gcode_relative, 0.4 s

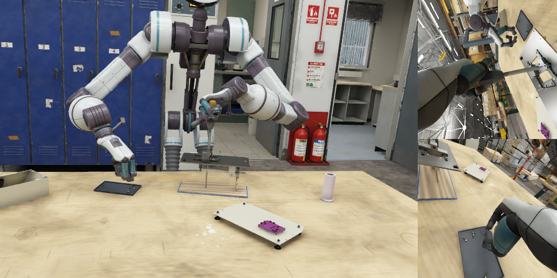R 669 -336 47, -6 11 -99, 85 52 0, 0, tips 24 46 133, 27 71 135, 9 55 93. L 680 -20 279, 92 1 -39, -6 99 -12, 0, tips 83 -119 97, 31 -43 91, 7 -42 74. Base. Camera 1966 -312 532, -95 20 -24, 19 98 6

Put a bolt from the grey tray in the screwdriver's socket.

T2 G91 G1 X-0.6 Y-0.5 Z-0.2
